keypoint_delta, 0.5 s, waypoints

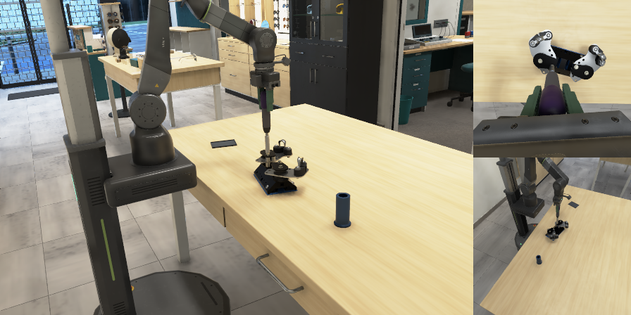R 78 350 1417, 0 100 0, 54 0 -84, 35. Base. Camera 619, -2 35 94, 100 7 0

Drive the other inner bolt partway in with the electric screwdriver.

R499504499505500493495501510
